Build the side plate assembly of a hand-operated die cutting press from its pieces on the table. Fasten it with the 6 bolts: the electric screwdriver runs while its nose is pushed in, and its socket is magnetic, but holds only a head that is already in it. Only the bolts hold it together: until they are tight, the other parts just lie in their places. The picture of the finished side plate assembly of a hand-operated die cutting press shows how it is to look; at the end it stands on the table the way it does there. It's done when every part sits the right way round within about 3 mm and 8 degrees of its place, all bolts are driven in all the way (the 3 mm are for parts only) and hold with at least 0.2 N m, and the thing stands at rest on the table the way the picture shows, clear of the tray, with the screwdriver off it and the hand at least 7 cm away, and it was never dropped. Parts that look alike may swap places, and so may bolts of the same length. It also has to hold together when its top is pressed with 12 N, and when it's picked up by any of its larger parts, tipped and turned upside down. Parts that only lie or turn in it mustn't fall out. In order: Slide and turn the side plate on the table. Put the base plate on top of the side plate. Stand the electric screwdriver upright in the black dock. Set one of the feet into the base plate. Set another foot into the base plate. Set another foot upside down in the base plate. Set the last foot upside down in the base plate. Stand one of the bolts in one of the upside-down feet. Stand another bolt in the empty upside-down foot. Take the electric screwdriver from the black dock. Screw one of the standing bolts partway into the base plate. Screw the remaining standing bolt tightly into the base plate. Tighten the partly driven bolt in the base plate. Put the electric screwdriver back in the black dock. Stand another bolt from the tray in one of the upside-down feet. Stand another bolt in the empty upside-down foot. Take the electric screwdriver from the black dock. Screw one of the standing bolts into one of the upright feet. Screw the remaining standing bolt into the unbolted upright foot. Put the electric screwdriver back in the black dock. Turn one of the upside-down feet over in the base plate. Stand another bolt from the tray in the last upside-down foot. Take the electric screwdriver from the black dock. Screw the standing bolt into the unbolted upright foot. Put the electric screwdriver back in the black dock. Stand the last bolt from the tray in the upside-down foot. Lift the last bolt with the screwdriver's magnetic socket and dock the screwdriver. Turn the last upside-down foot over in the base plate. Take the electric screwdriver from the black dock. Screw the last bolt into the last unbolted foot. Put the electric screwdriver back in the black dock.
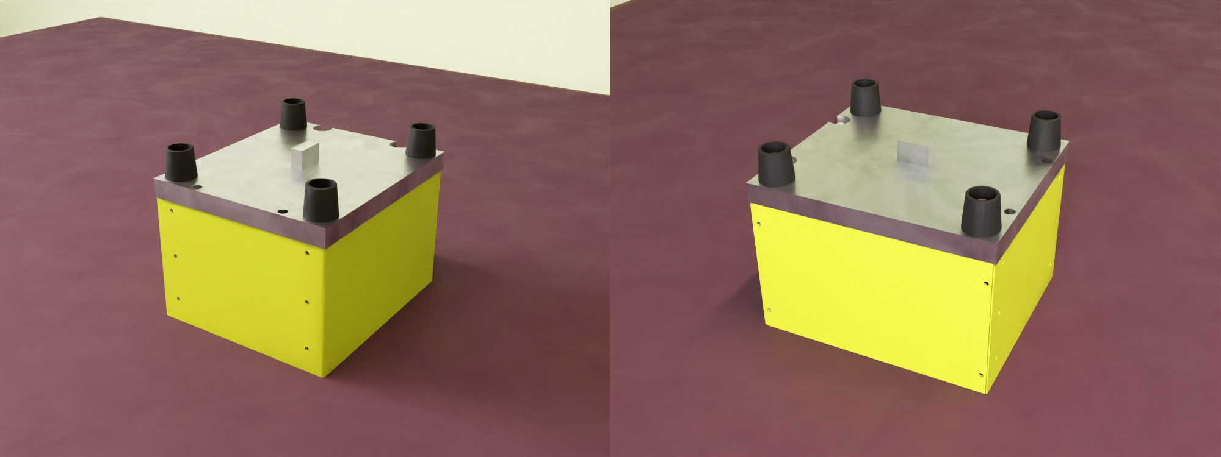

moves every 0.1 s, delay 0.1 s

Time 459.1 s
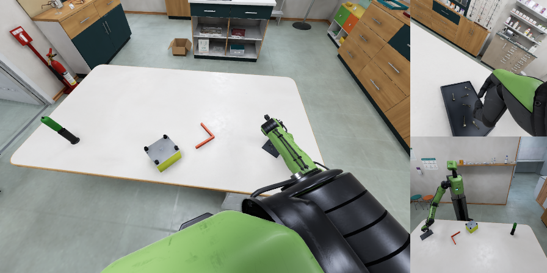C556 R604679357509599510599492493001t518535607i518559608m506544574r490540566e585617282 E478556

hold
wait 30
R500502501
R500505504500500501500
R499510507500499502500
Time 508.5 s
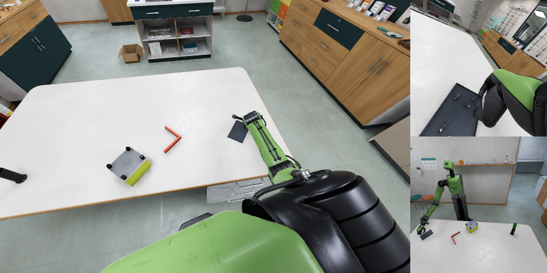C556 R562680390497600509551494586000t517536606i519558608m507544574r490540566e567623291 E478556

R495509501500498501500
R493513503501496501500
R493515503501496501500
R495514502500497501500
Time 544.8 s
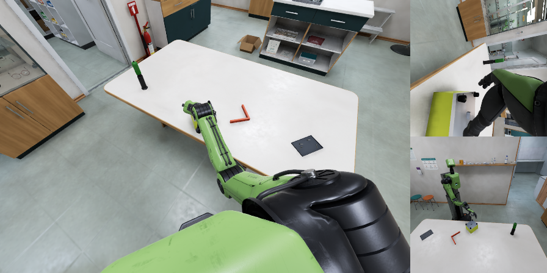C556 R488652392530574560411499545096t515488623i523606624m506607625r490540566e524629289 E478556

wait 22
R500499500499500500500t500513502i500494501m500493500
R500498501498502501500t500516502i500488501m500488500
R500495503497504503500t500509501i500486501m500488500
R501492506496507506500t500505500i500494500m500490500
R503489507494509508500t500503500i500496500m500495500
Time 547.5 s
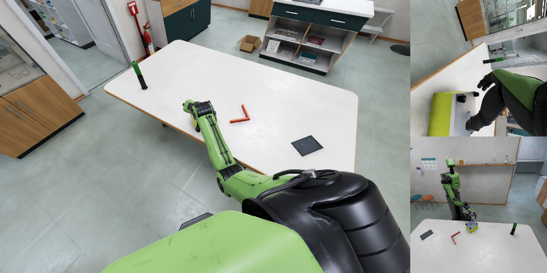C556 R488651393530576557412499547078t515501625i523594626m506596625r490540566e524628291 E478556

R504486508493511509500i500499500m500499500
R504484508493512509500t500509500i500495500m500497500r500500499
R504484508493512509500t500516499i500492500m500493499r500500497
R504485507493513509500t501515499i500492500m500492499
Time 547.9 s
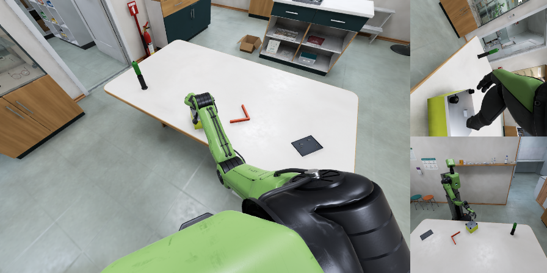C556 R489646396528585545421493561070t515506625i523590626m506591625r490540566e524624297 E478556

R504484507493513509500t500493500i500503500m500501500r500500501
R504484507493513509500
R504483507494513509500m500505501
R505483507494513509500r500500501
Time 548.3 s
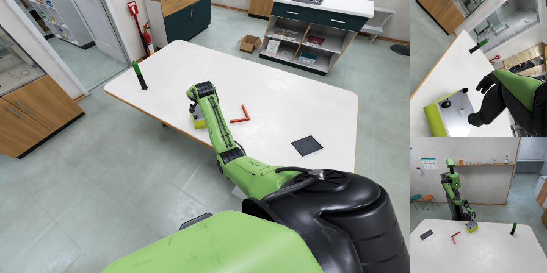C556 R491639398523592531435491575064t515509625i523588626m506587625r490540565e524620303 E478556

R505482506494513509500
R505482506494513509500
R505481505495514509500
R506480505495514508500
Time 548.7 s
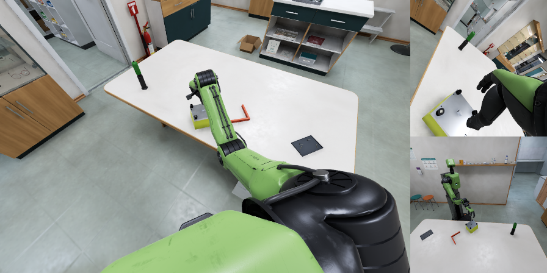C556 R493632400515597519453490588070t515505625i523589626m506590626r490540566e524615309 E478556

R507479506495514508500
R506479506495513508500
R505481504495513507500
R505484502496511506500
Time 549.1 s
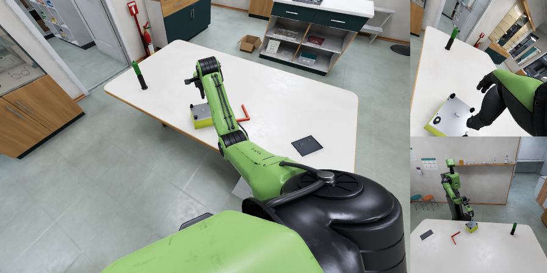C556 R495624402505599510473492596070t515505625i523589626m506590626r490540566e524610315 E478556

R504489501498508504500
R503493501499504502500
R501497501500502501500
hold
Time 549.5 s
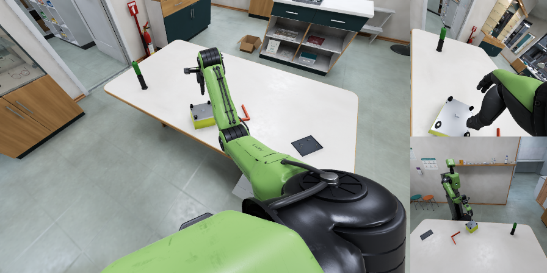C556 R496618403499600505485495599070t515505625i523589626m506590626r490540566e525607317 E478556

hold
hold
B501500500
B506500502
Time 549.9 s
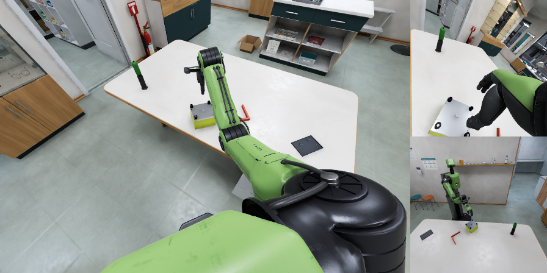C556 R496618403499600505486495599070t515505625i523589626m506590626r490540566e525607317 E478556

R497500500500499500500 B514500506
R492501501499498500500 B523500513
R485502502499497501500 B532501521
R481501501499496501500 B541502528
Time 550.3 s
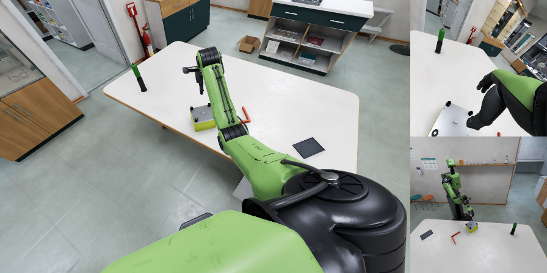C556 R494618403498600505484495599070t515505625i523589626m506590626r490540566e524607316 E478556

R481501500499496501500 B548502531
R486501500 B555503531
R492500501500498501500 B561504533
R494500501 B565504533
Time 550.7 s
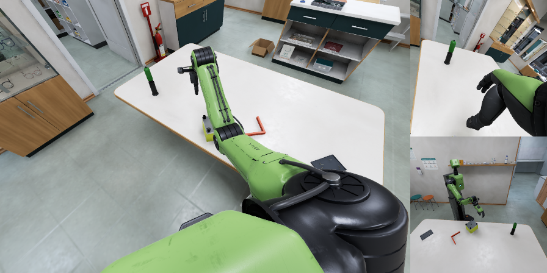C556 R488618403497600504480495598070t515505625i523589626m506590626r490540566e522606315 E478556

B568504531
R500501500 B570504530
R502500499 B571504529
R503500500500501500500 B571504527
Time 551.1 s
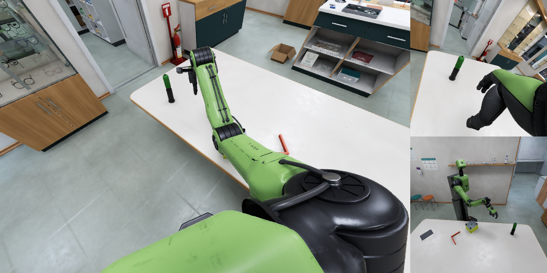C556 R487618403497600504479495598070t515505625i523589626m506590626r490540566e522605314 E478556

R503500500 B569504526
R504500500 B566504523
R505499499500501499500 B561503520
R507498499 B555503517
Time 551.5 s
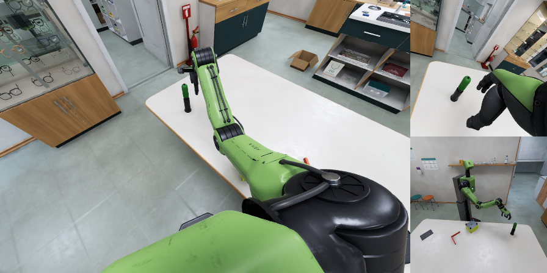C557 R489619402497600504480495598070t515505625i523589626m506590626r490540566e523606314 E478556

R508498499501502500500 B549502516
R507499499 B542502513
R507499499500502500500 B533502510
R507499499 B524502507
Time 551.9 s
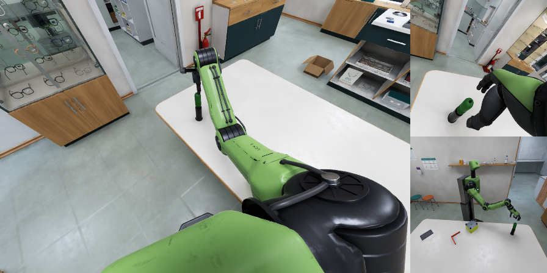C557 R492619403498600505482495598070t515505625i523589626m506590626r490540566e524606315 E478556

R510499498500502499500 B515501501
R512498498501502499500 B507501498
R510499498
R504499498500501500500
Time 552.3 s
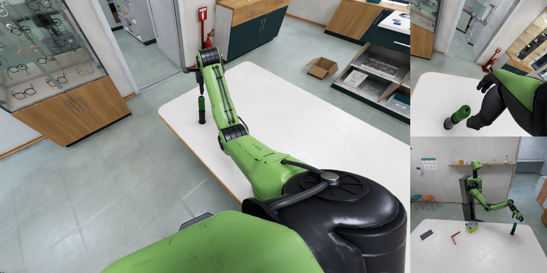C556 R496618403499600505485495599070t515505625i523589626m506590626r490540566e524607317 E478556

R499499499
R496500501
R497501501500499500500
R500500500
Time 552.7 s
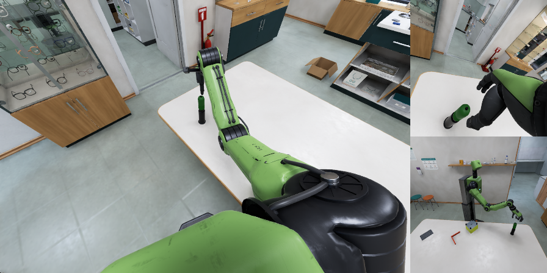C556 R496618403499600505485495599070t515505625i523589626m506590626r490540566e525607317 E478556

hold
hold
R501500500500501500500
R500501500500500500500 B500500500
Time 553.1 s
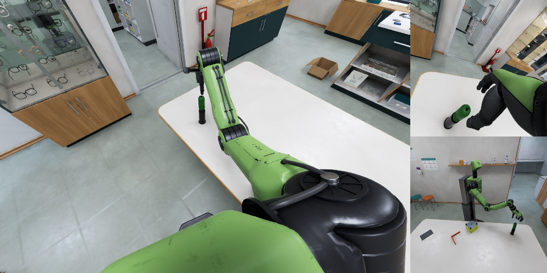C556 R495618403499600505485495599070t515505625i523589626m506590626r490540566e524607317 E478556

R498508503499499500500
R497517506498499499500
R496522507498499499500
R496523506498499499500
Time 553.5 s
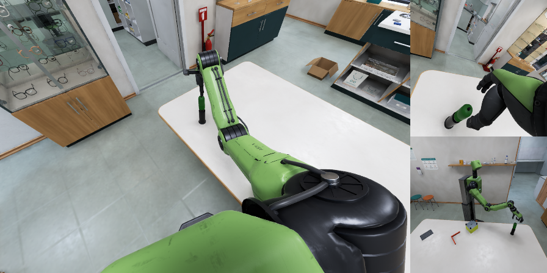C556 R495623405500600503484497599070t515505625i523589626m506590626r490540566e524607318 E478556

R497516503
R499506501499500500500
hold
hold
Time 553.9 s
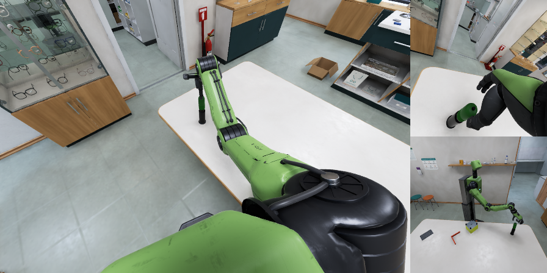C556 R494629406500600501484499599070t515505625i523589626m506590626r490540566e523607317 E478556

hold
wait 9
R501502499
R502506498501499500500
R503513498502499499500
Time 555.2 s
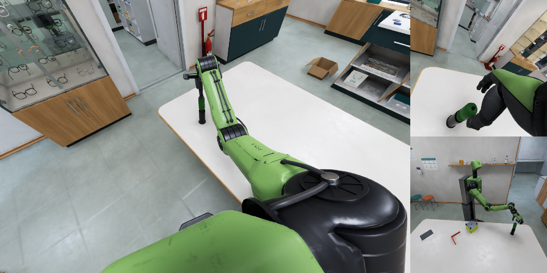C556 R494629405500600501484499599070t515505625i523589626m506590626r490540566e524607317 E478556

R505520499502499499500
R504526499502499499500
R502531499
R499531500501499500500
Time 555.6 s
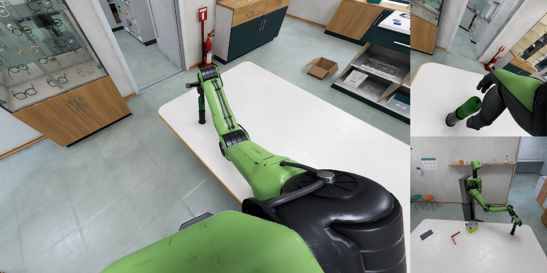C556 R496638405501600504482497598070t515505625i523589626m506590626r490540566e525611314 E478556

R498528500
R499523500
R500517501
R499512501
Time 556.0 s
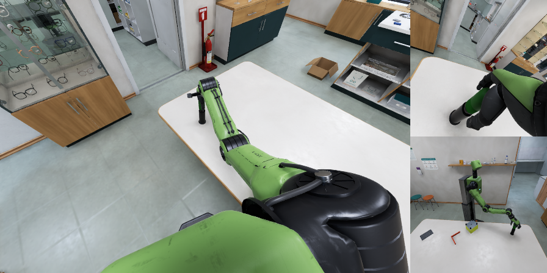C556 R496650405501600504481496598070t515505625i523589626m506590626r490540566e526613312 E478556

R499510500
R500507499500500500500
R500503499
R500501500
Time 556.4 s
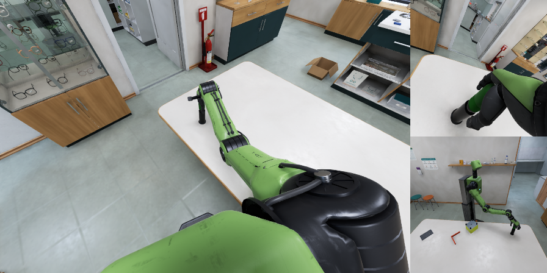C556 R496653405501600504481496598070t515505625i523589626m506590626r490540566e526614311 E478556

hold
hold
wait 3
R500501499
R500502499
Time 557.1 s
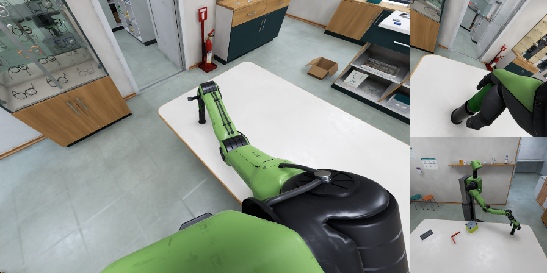C556 R496654405501600504481496598070t515505625i523589626m506590626r490540566e526614311 E478556

R500503500
R500503500
R500502500
R499502499
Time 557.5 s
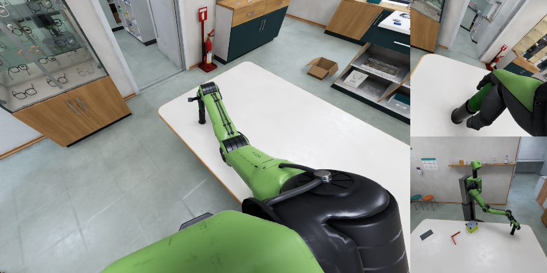C556 R496655405501600504481496598070t515505625i523589626m506590626r490540566e526614311 E478556

R499503499
R500503499
R501503500
hold
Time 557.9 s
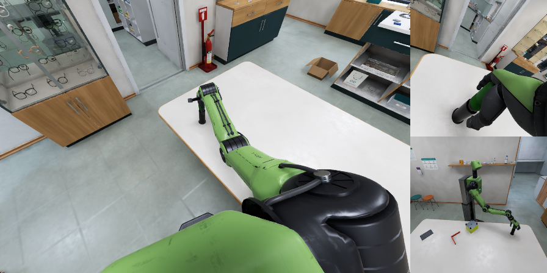C556 R495655405501600504481496598070t515505625i523589626m506590626r490540566e526614311 E478556

R500504500
R500504500
R500500500
hold
hold
